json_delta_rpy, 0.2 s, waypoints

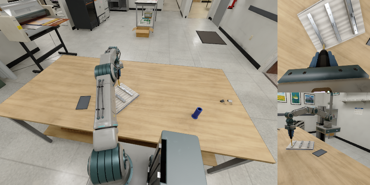R 261 -678 163, -1 2 -100, 79 61 0, 29. Base. Head -80 47. Camera -63 71 785, 12 -67 -73, -98 -17 0

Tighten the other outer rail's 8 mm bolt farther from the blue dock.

{"arm": {"position": {"x": 0.4, "y": 0.5, "z": -4.9}, "rotation": {"roll": 0.0, "pitch": 0.0, "yaw": -0.5}, "grip": 0.18}, "base": {"forward": -0.1, "left": -0.2, "turn_left": 0.0}}
